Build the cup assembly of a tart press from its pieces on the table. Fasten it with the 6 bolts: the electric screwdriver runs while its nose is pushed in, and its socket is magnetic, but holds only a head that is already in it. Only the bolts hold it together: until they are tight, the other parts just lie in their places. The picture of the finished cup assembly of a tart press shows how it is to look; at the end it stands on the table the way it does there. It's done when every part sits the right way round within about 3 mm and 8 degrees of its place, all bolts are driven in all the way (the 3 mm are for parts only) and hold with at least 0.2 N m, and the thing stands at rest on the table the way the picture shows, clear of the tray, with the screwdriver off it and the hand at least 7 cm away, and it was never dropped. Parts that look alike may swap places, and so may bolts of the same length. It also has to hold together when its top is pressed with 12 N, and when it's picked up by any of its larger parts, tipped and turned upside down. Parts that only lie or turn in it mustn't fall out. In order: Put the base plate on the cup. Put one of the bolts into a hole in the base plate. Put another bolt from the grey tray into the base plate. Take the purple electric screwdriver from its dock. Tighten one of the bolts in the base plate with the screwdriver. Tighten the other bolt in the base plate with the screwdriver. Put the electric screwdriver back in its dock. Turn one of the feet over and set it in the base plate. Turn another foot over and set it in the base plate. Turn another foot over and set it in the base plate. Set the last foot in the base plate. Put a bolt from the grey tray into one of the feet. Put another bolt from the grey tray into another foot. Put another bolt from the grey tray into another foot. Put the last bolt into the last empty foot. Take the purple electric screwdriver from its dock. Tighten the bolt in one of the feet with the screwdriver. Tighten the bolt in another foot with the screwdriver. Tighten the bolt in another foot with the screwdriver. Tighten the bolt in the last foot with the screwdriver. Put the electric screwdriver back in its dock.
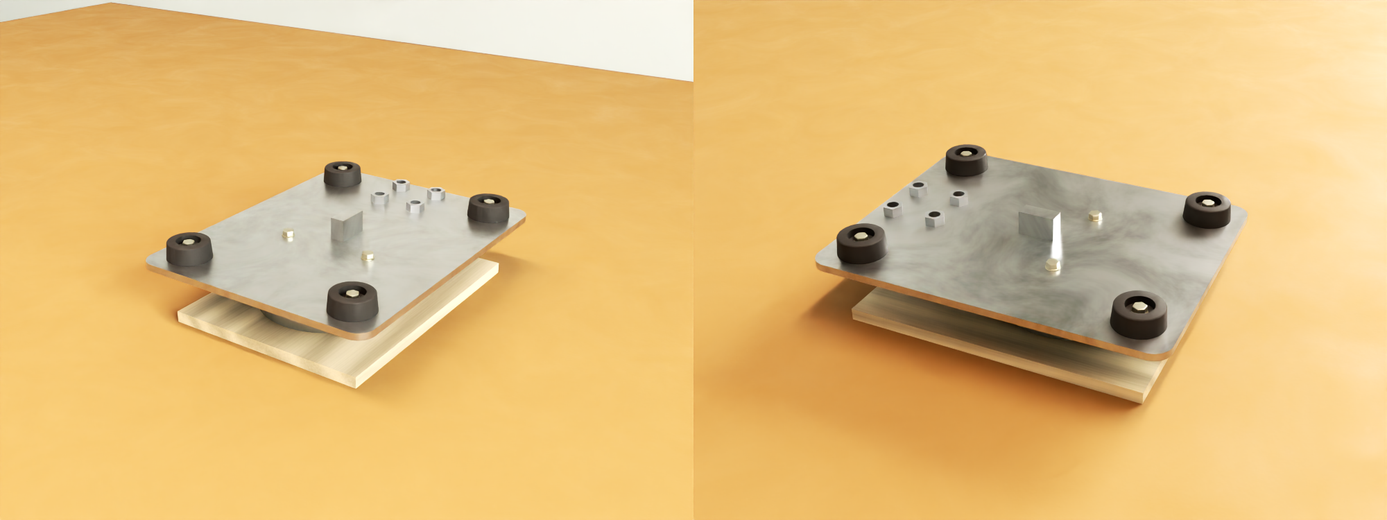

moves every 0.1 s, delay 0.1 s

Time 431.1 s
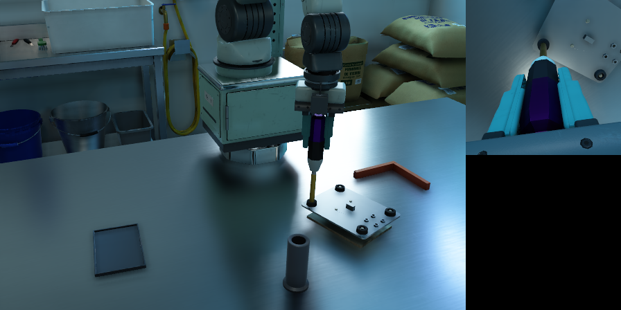C527 R542608472500600501598500480032e530481515

hold
hold
hold
R500503500
R500504500
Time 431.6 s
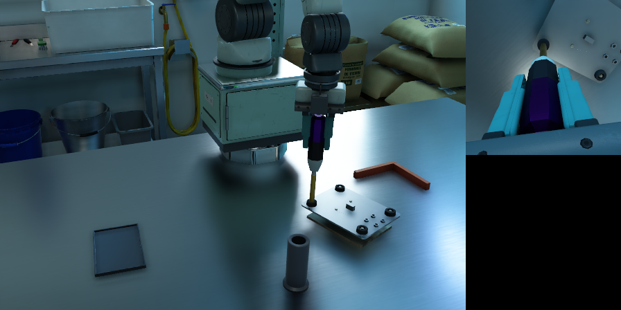C527 R542608472500600501598500480032e530481515

hold
R500503499
hold
hold
hold
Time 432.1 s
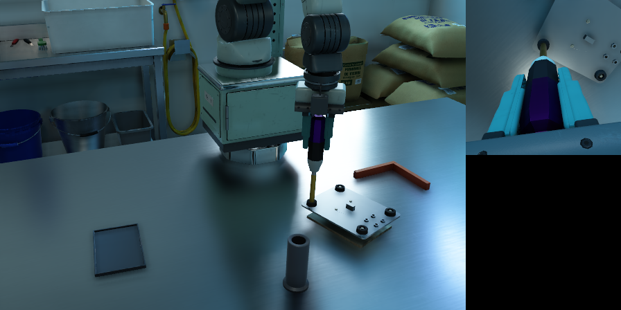C527 R542608472500600501598500480032e530481514

hold
hold
hold
hold
R500504499
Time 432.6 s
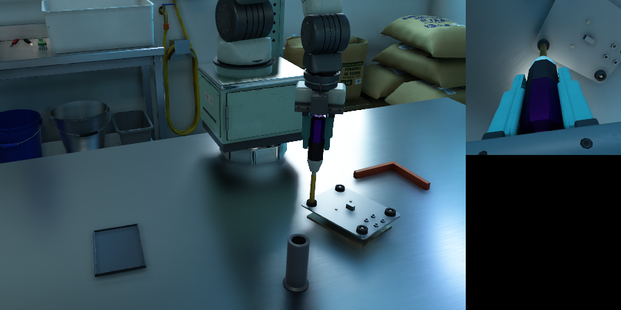C527 R542609472500600501598500480032e530481515

hold
R500503499
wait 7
R500500500
R500495500
R500491500
R500487500
R499483497
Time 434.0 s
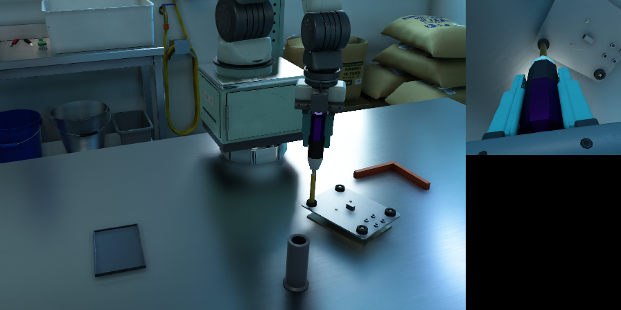C527 R542606472500600500598500480032e530480517

R498483494500502500500
R497483486500507500500
R494483475500512500500
R491483463500516500500
R488485455500519500500
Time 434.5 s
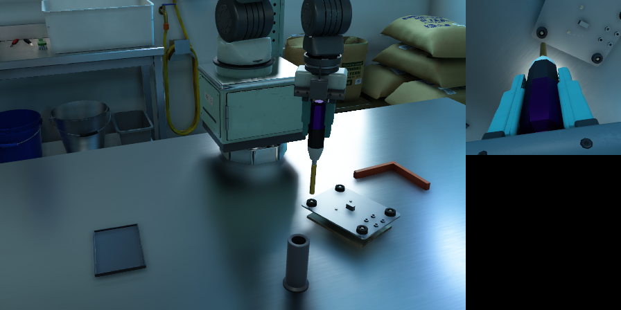C527 R540598465500600501595500468032e528479517

R487487450499521500500
R486489448499522500500
R488491454500519500500
R493494468500513500500
R493495474499511500500
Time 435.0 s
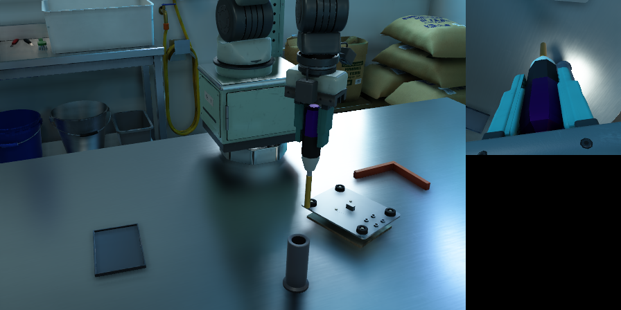C527 R534592441500600501578500438032e529487506

R493495472499512500500
R490493463500514500500
R489493457500517500500
R490501461500516500500
R494518476499510500500
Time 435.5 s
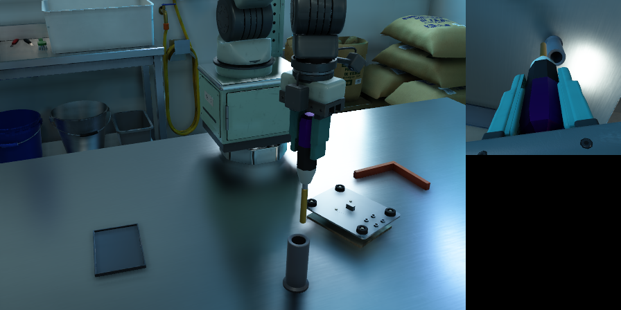C527 R529590423500600501560500420032e529496495

R496531489499505500500
R499535496
R499532499500500500500
R500523500
R500512500
